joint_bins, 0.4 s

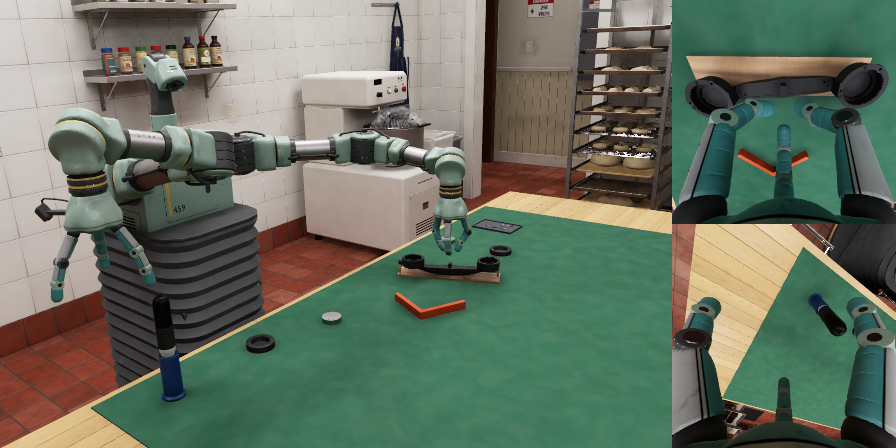R joints 104 -14 76 102 25 131 -49, 416 -422 301, 0 0 -100, 0 100 0, 142, tips 0 -82 147, 71 41 147, -71 41 147. L joints 89 56 -96 59 -118 101 24, 555 517 94, 1 0 -100, 62 78 0, 27, tips 0 22 147, 19 -11 146, -19 -11 146. Torso joints 303. Base. Camera 1329 -884 671, -62 73 -30, 77 63 -5

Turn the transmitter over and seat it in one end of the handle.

128 128 128 128 128 128 128 255 128 128 128 128 128 128 128 128 128 129 128 128 129 127 129 128 50 128 128 128 128 128 128 128 128 128 128 128 128 128
